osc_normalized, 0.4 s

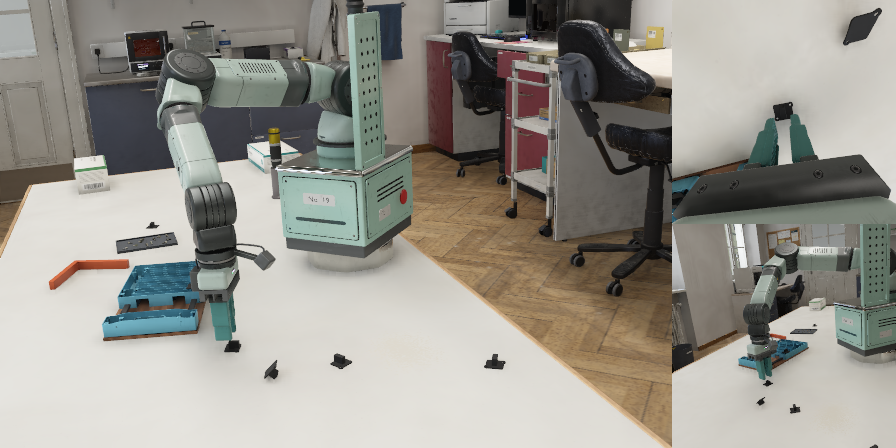R -13 485 797, 0 0 -100, -41 91 0, 20. Camera -783 1411 1347, 48 -83 -30, -87 -48 -6

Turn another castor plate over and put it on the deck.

[-0.013, -0.004, -0.092, 0.000, 0.000, 0.000, 0.57]
